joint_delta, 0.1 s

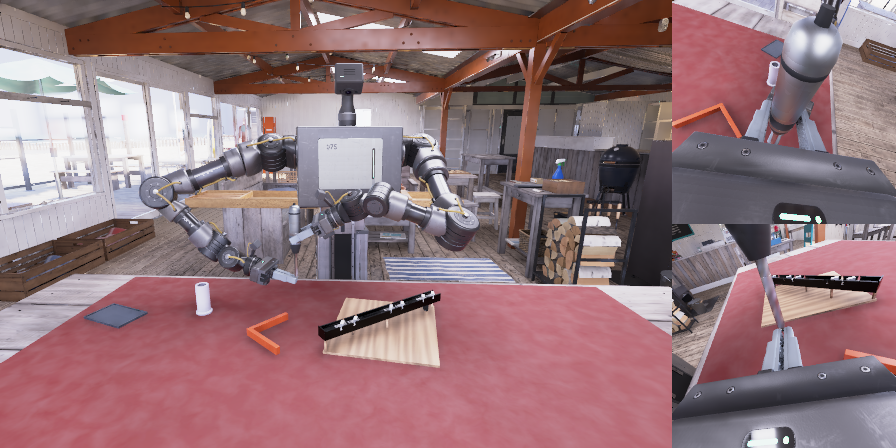R joints 44 71 -121 125 26 17 -149, 282 -201 88, 33 91 -23, 94 -34 0, 3. L joints 57 5 -78 123 -46 -32 -100, 286 -192 222, -8 -88 -47, -100 9 0, 35. Torso joints 738. Base. Camera 1359 -188 527, -96 11 -24, 11 99 0

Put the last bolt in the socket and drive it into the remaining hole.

R502504500505497499500503 L500500500501500499499465 B500500500
